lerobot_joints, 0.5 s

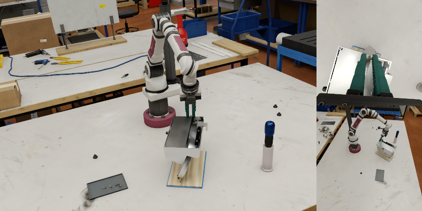R joints 2 27 94 -20 90 -10, 348 16 192, -29 11 -95, 36 93 0, 12. Camera 1382 -471 818, -85 29 -45, 37 92 -10
{"j1.pos": 1.6, "j2.pos": 27.2, "j3.pos": 94.2, "j4.pos": -20.4, "j5.pos": 90.4, "j6.pos": -9.6, "grip.pos": 16}

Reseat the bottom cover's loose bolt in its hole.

{"j1.pos": 1.6, "j2.pos": 27.0, "j3.pos": 94.4, "j4.pos": -20.3, "j5.pos": 90.5, "j6.pos": -9.6, "grip.pos": 0}
